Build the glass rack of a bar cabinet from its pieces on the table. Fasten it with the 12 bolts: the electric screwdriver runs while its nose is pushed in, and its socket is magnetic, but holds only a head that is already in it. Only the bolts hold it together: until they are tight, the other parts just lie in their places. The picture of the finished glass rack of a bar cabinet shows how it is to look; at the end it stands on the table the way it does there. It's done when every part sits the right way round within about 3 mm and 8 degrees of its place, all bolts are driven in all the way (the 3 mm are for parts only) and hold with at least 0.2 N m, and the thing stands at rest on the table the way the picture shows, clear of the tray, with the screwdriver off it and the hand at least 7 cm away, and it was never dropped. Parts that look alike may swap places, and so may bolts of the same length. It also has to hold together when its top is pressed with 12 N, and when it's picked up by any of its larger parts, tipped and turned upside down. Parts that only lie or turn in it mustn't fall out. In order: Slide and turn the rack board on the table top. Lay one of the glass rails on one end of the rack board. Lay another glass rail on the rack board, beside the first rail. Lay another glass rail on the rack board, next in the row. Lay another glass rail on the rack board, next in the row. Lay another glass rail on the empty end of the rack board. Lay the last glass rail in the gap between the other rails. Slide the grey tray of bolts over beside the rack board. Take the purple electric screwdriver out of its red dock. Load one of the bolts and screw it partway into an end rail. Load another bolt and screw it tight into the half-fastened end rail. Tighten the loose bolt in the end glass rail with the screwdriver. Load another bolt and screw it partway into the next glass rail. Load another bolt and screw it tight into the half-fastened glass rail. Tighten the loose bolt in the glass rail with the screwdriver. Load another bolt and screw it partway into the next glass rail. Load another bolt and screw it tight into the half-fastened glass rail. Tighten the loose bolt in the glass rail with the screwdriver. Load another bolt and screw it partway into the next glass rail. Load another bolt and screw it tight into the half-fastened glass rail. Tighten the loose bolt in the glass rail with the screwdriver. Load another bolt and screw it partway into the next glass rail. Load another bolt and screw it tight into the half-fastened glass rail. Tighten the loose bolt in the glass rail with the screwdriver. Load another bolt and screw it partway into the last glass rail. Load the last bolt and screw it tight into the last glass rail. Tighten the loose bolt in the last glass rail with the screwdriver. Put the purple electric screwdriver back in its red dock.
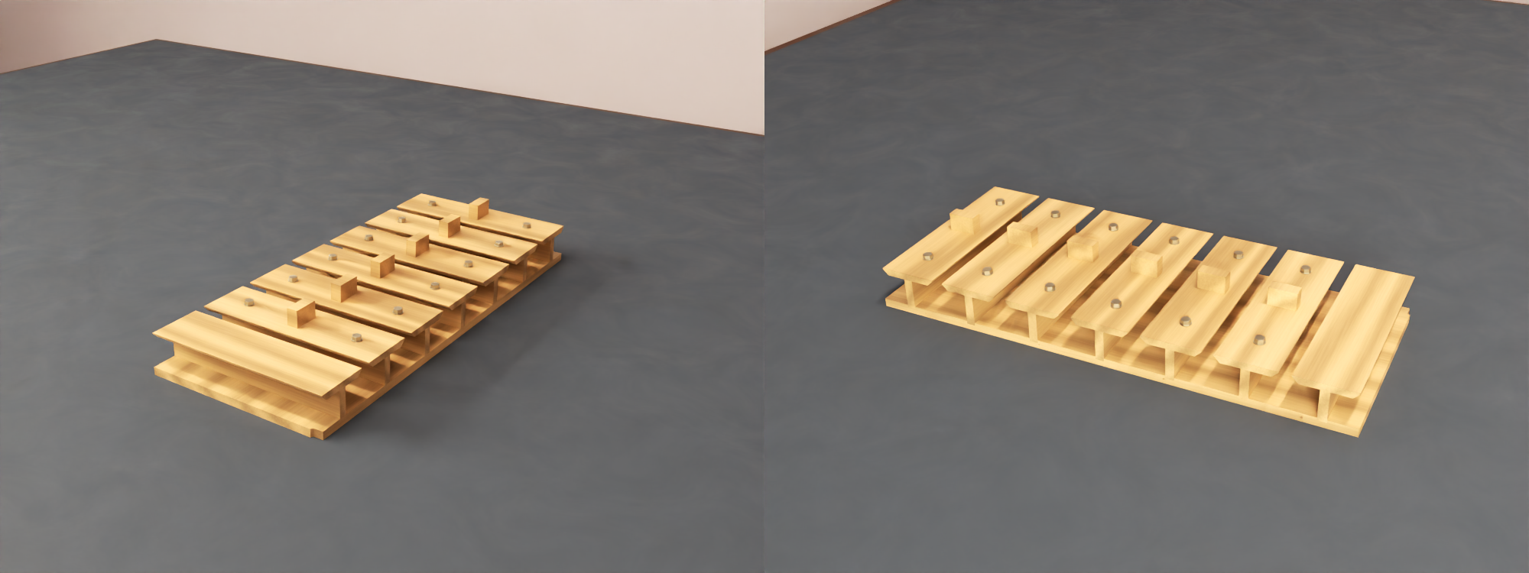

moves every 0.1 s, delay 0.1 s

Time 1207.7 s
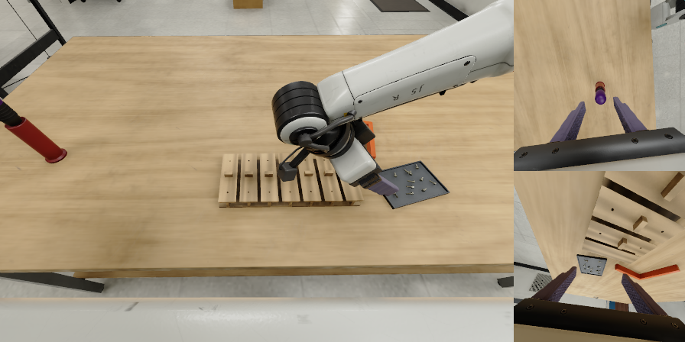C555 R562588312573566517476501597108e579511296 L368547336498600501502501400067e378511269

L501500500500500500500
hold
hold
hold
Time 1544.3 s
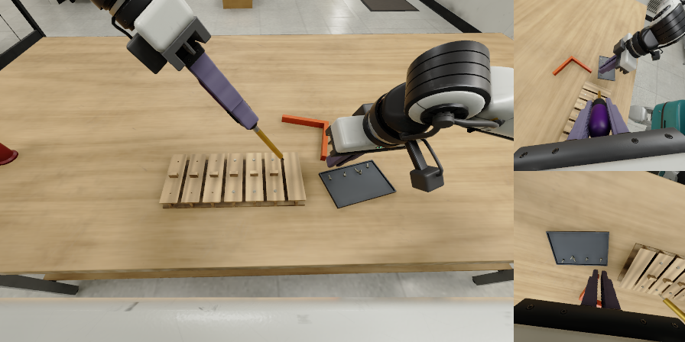C555 R542594321496593537401501488008e616543275 L495557314553585500545471416031e393527288

hold
hold
hold
hold
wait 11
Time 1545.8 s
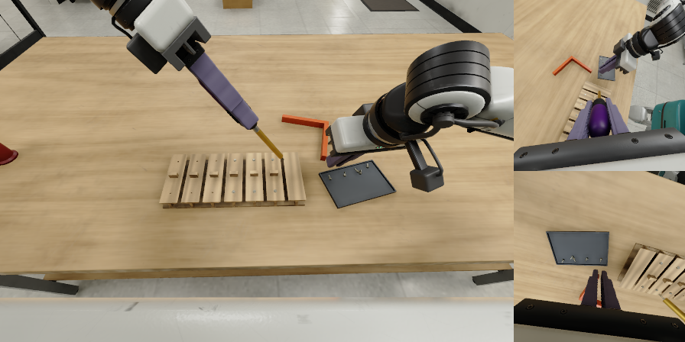C555 R542594321496593537401501488008e616543275 L495557314553585500545471416031e393527288

hold
hold
hold
hold
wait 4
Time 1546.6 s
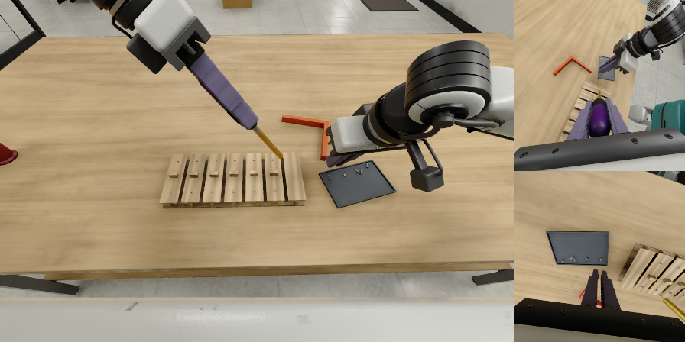C555 R542594321496593537401501488008e616543275 L495557314553585500545471416031e393527288

hold
hold
hold
hold
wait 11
